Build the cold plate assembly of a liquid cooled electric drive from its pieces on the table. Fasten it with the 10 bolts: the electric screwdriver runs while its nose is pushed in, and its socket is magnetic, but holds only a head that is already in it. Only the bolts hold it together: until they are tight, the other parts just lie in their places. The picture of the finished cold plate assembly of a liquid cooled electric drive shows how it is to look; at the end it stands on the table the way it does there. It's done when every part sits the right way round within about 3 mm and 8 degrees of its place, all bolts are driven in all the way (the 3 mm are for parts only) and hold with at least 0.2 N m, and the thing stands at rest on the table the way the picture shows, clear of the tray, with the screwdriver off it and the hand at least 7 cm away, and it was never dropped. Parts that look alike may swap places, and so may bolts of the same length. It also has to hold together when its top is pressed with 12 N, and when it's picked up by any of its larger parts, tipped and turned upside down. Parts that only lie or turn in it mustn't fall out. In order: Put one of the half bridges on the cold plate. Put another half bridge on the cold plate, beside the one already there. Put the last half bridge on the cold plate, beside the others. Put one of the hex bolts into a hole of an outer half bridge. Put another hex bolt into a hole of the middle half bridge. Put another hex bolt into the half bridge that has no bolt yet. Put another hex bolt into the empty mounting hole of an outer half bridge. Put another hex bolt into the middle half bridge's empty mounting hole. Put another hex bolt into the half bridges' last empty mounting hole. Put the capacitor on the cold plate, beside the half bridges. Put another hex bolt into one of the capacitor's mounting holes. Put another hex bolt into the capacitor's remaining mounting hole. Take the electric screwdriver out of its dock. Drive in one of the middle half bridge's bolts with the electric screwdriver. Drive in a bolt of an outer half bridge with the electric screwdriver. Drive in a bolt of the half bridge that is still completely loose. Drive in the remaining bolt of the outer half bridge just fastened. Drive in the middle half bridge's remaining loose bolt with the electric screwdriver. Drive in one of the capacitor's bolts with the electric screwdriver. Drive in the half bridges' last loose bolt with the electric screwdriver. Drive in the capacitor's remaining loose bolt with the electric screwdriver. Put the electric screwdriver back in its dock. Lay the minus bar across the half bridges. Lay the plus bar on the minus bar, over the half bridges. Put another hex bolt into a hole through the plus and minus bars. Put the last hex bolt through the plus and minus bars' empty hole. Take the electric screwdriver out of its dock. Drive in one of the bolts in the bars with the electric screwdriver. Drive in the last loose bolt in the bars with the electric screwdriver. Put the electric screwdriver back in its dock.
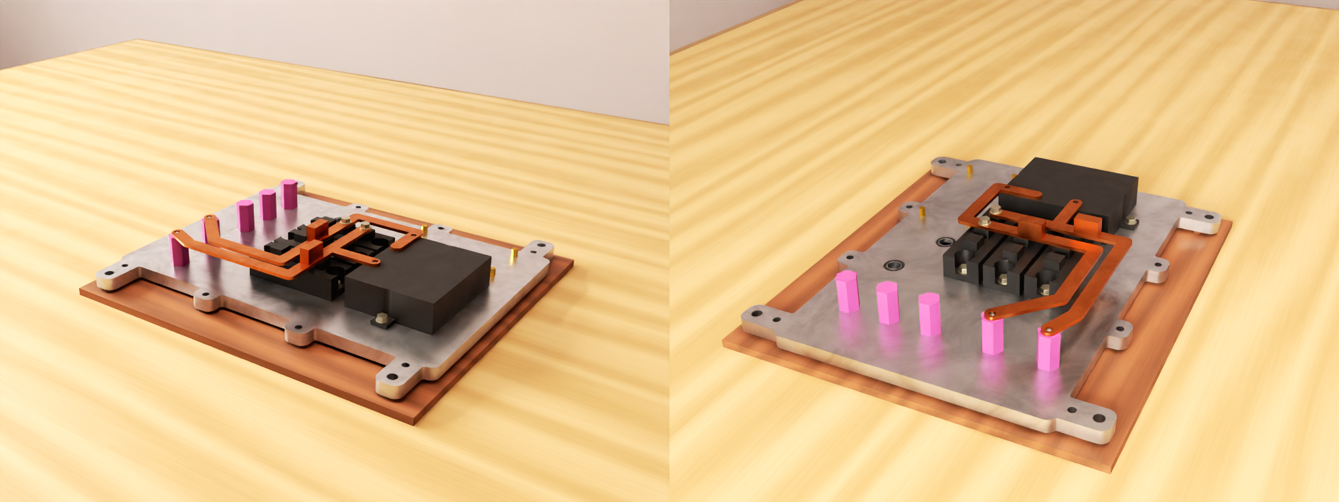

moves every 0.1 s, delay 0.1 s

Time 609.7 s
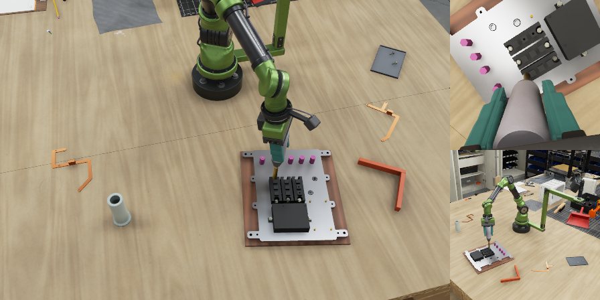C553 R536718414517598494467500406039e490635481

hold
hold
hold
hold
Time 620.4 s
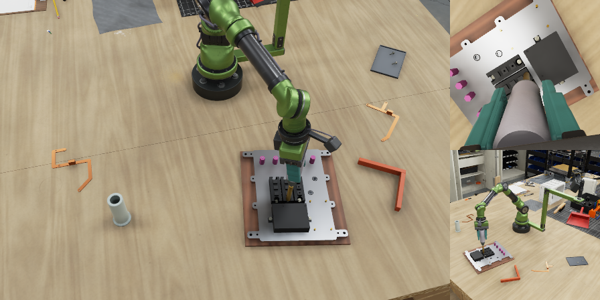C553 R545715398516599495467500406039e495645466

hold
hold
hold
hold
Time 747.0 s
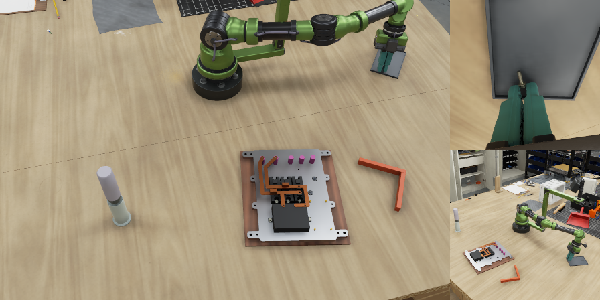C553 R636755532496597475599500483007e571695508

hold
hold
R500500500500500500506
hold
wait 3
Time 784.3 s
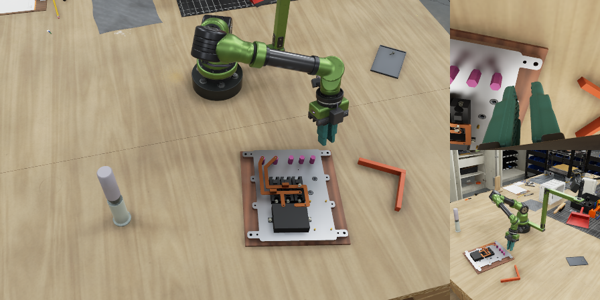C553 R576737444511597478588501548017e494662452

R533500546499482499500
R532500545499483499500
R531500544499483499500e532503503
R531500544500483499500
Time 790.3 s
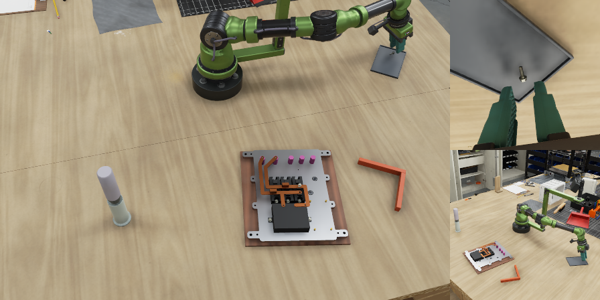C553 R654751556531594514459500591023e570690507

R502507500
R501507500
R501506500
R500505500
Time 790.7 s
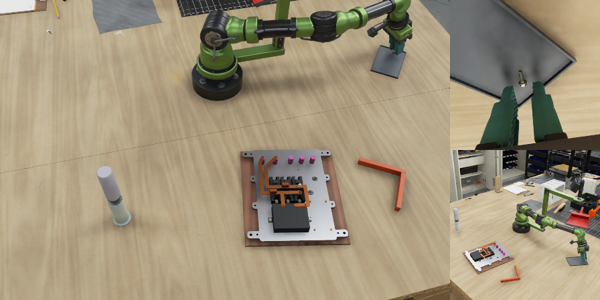C553 R654753557531594513460500591020e571692508

R500504500
hold
hold
hold
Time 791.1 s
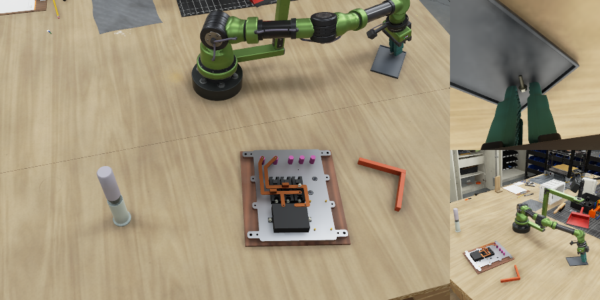C553 R654755557531594513460500591013e571692508

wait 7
R500500500500501500495
Re500503497
hold
hold
hold
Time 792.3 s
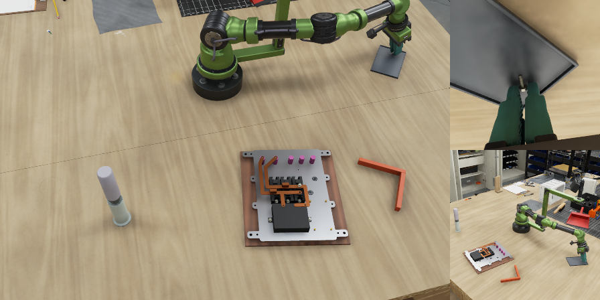C553 R654755557531594513460500592009e571693508

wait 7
R500498500
R500495499500501500500
R499493497500507500500
R496493493500515500500
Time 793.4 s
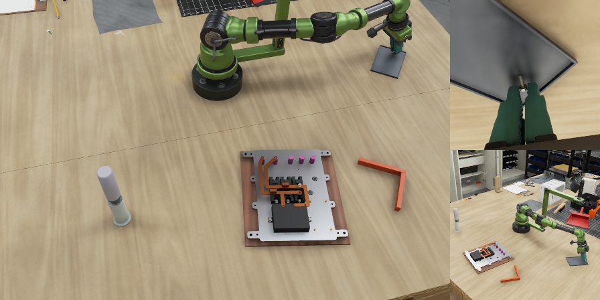C553 R654753556531594513462500592009e571692508

R493495490500525500500e497491493
R490497486500534500500
R488500484500539500500
R488500482500540500500
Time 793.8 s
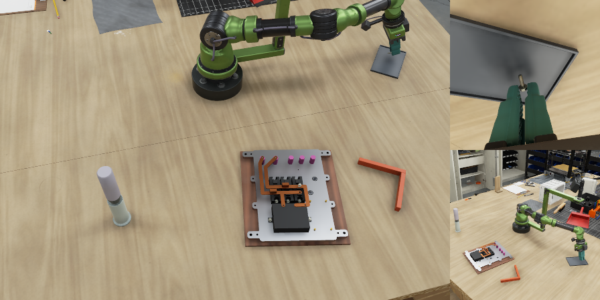C553 R650752550534594496510501600009e570686506

R487500483501540500500e499493505
R486499483501541500500
R485500483500541501500e501500506
R485500483500540501500e502508504
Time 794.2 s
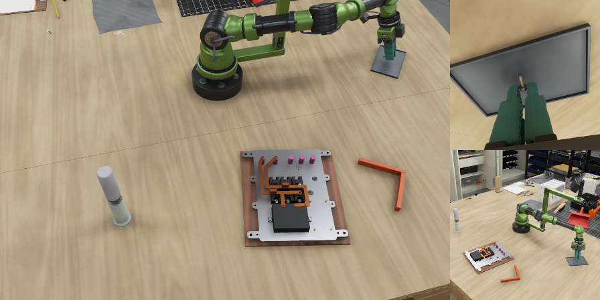C553 R644751543526594478564500576009e569684508

R485501484500540500500e503514502
R485500484500540500500e504518501
R486501486500537500500e504519501
R487503488500532501500e503516501
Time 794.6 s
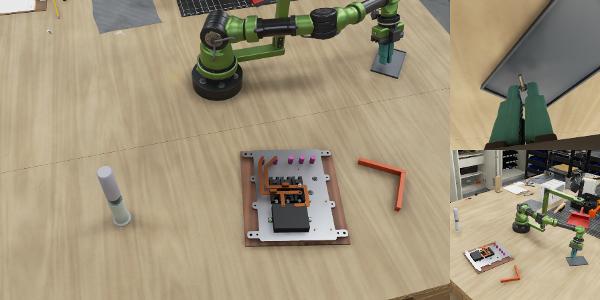C553 R639751537512594468594499534009e570689508

R491506492500522501500
R495507496499512500500
R498507498
R499505500500501500500
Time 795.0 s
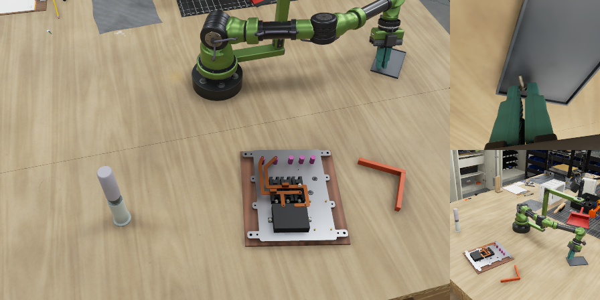C553 R635754534502594466600500506009e571694508

hold
R500501500
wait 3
R500500500500500500504
hold
hold
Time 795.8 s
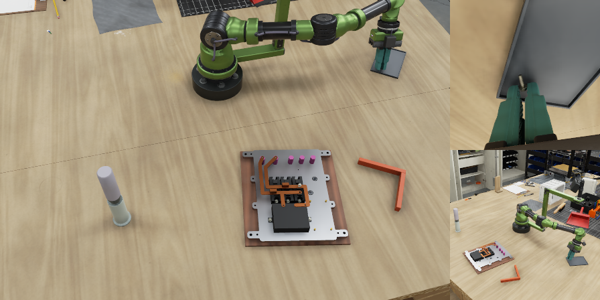C553 R635755534502594466600500506011e571694508

hold
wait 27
R500497499
R500495500503500500504
R500494500509500501500e498503486
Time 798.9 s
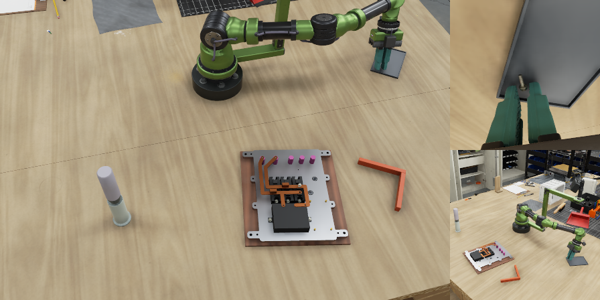C553 R635754534502594466600500506013e571694507

R500494501517500502503
R500496501525500502500
R499498502531500502500
R500498502534500502500
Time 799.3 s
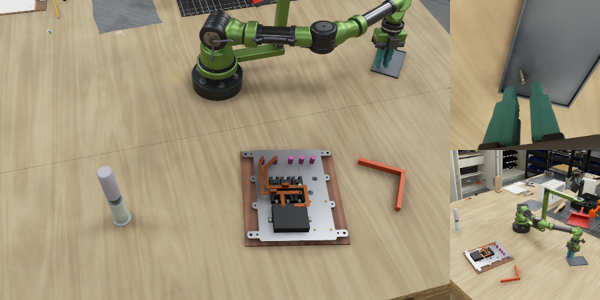C553 R635752534500600495600500506016e569699494

R501497502535500502504e488532468
R501497502535501502500
R500497502535501502505
R500497502535500502500
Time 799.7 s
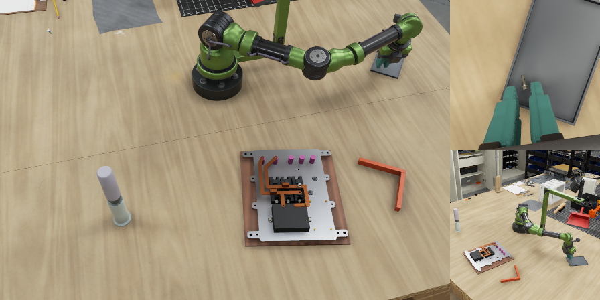C553 R635751535498592539600500506016e565709485

R500497502535500502500e491533495
R499498502533500502500
R499498501529500502500e495519500
R500498501521500502500
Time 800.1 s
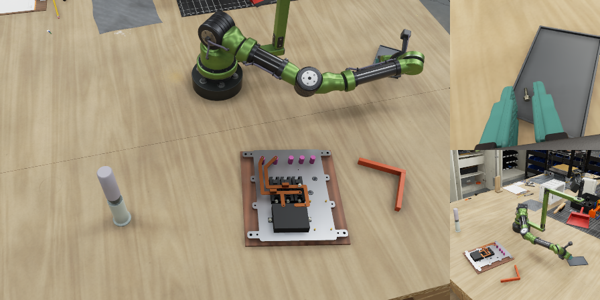C553 R635749536495556583600500506021e560723482

R500499500514500501505
hold
hold
R500500501500500500500
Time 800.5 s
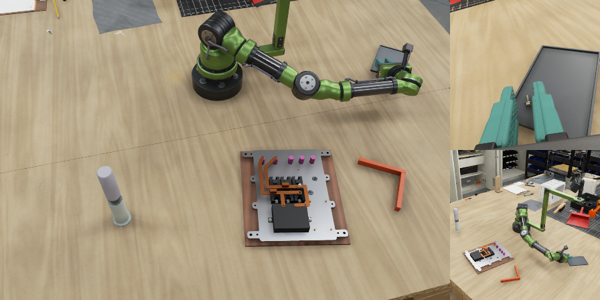C553 R635749536495541591600500506025e560725482

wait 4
R500500500500500500503
hold
hold
hold
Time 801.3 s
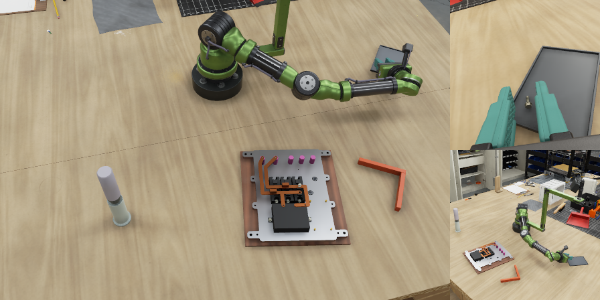C553 R635749537495541591600500506026e560726483

R500500500500500500495
hold
hold
R500500500500500500504
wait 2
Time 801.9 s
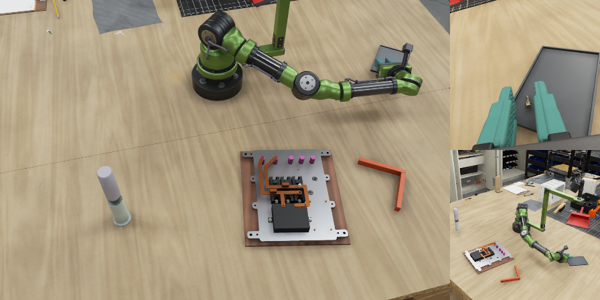C553 R635749537495541591600500506023e560726483

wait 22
R500500500500500500497
hold
R500501501500499500490
R500504503500498500500
R500506504500498500500
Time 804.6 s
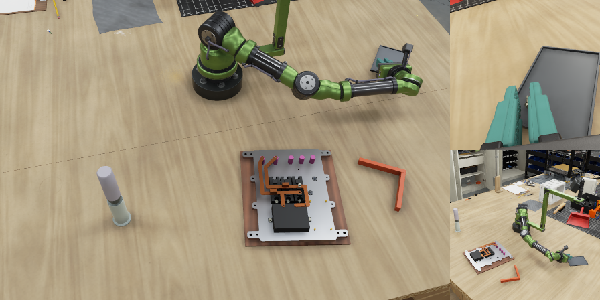C553 R635749537494541591600500507013e561725484

R500506502
R500506501500499500500
R500505501
R500503501
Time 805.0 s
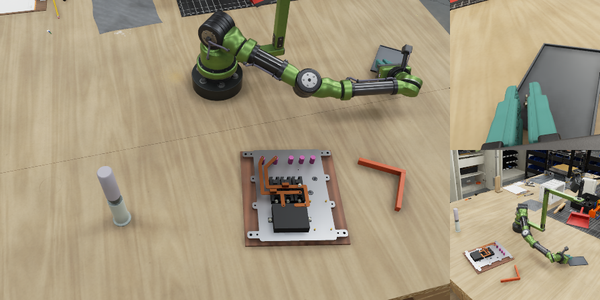C553 R635752538492541591600500509013e562725486

hold
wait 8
R500501500500500500487
hold
R500500500
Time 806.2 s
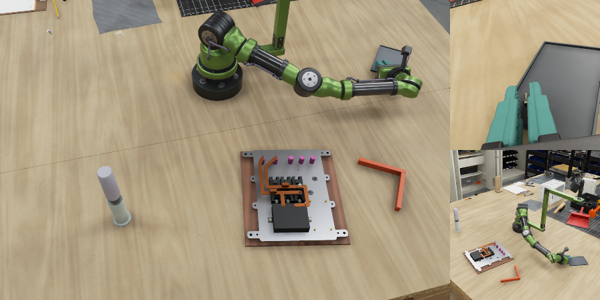C553 R635753538492541591600500509013e562725486

hold
hold
hold
hold
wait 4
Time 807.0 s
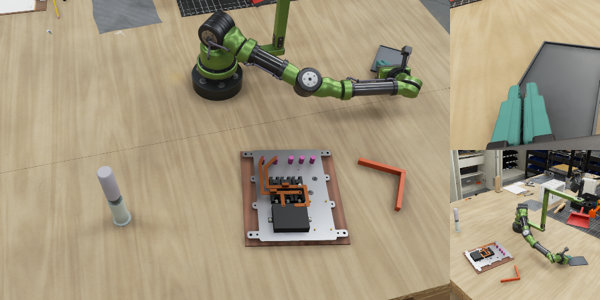C553 R635752538492541591600500509007e562725486

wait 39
R500497500
R499493499499500500500
R496489494497500500500
R493486488495500500500
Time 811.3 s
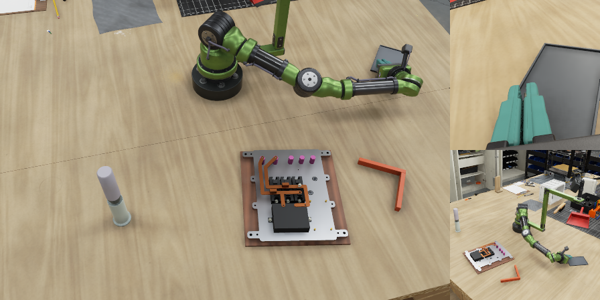C553 R634750537492542590600500509007e561724483

R488485479491500499500
R483486471487500499500
R477489462483499499500
R472492455479498498500
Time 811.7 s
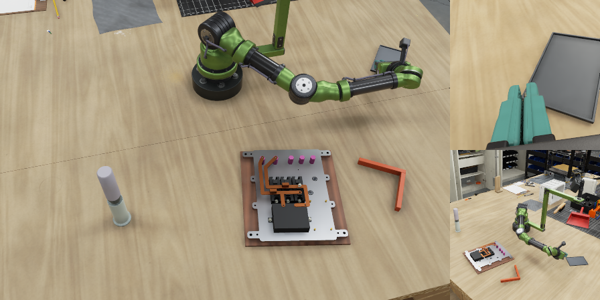C553 R627744525493559581600500509007e554719471

R470495450475496497500
R469497449472493497500e478465472
R469498449471489496500
R469497449471485495500
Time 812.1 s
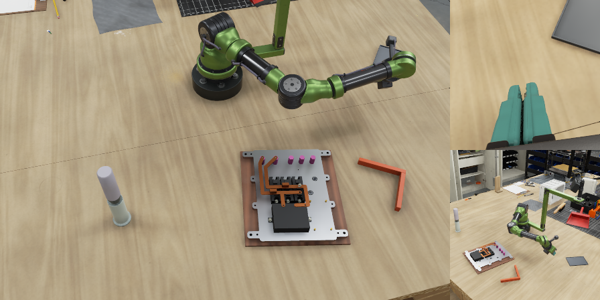C553 R614743504491585551598499518007e544705458

R469495448473480493500e476460484
R470494449475476492500
R472494449479473491500
R473495450484471491500e463476485
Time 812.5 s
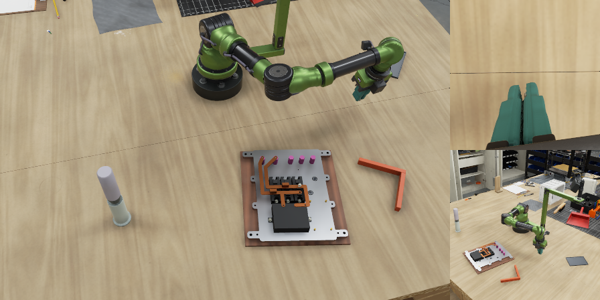C553 R601741482493599514587499549007e531689450

R472496452489469492500
R472496454492468494500
R471496454495467495500e457490489
R470496454497466496500
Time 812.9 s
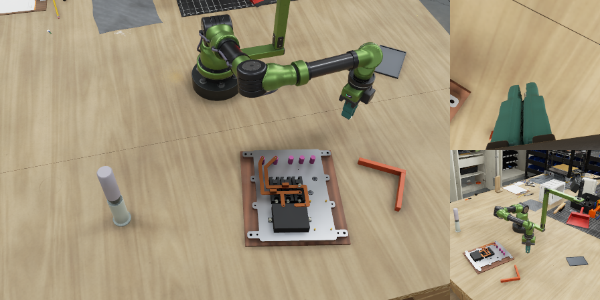C553 R590739464499600501560500580007e517684446

R470496454498465496500
R471496455498465497500e460495497
R472496454499466496500
R472496454499466495500
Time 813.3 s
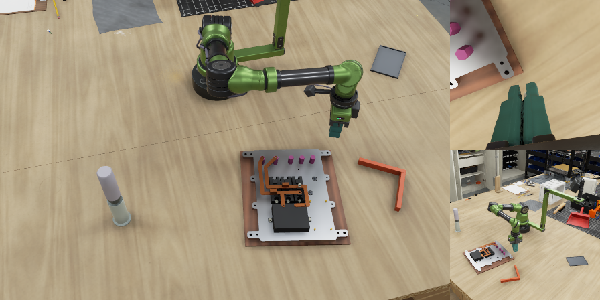C553 R576737442506600500507500600007e495681443

R472496454500467495500e467502501
R472497455500468495500
R472498456501470495500
R472498457502472495500
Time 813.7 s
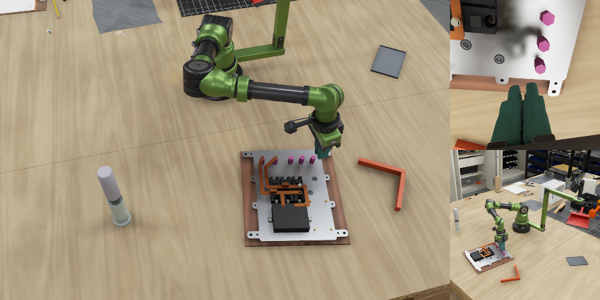C553 R564736422513599506461500592007e482682444

R473499458502475496500e492504500
R474501461501478496500
R477505467501483497500
R482507474501487498500
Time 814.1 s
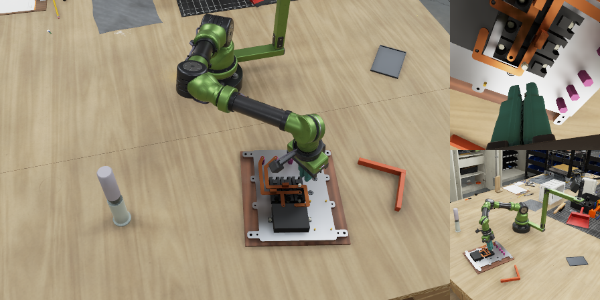C553 R553736406516598514434500575007e481683444

R489509483501492499500
R494510490500495500500
R498508495
R500505498
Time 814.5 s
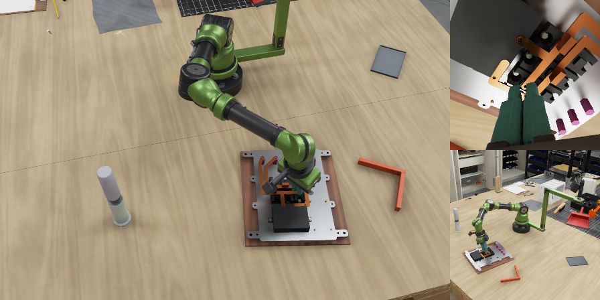C553 R549740400516597516427500569007e482685443

R500503500
hold
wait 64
R500501501
R500502501
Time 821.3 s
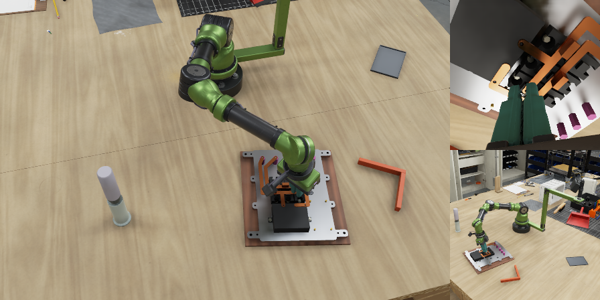C553 R549741400515598516427500569007e482685443

R499502501
R499502500
R499503500
R500503500
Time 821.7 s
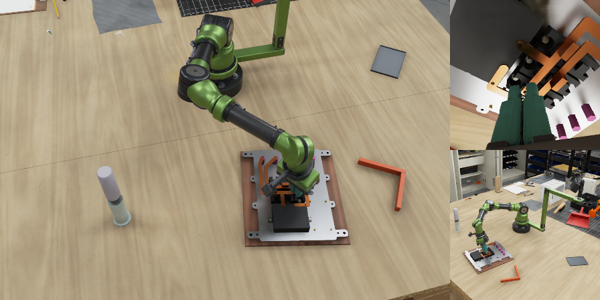C553 R549742401515598516427500569007e481686443

R500502500
R500501500
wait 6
R500500500
R501499500
R501500500
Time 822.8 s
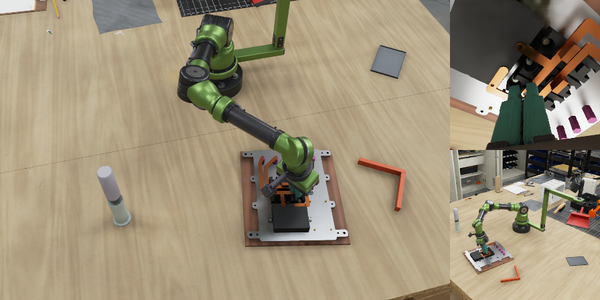C553 R549742401516597516427500569007e481686443

R500501500
hold
R500501500
hold
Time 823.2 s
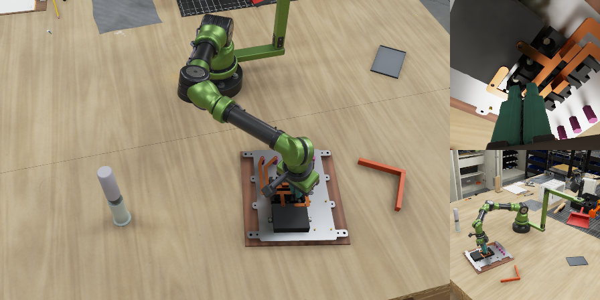C553 R549743401516597516427500569007e481686443

hold
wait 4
R500501500
R500502500
R500503500
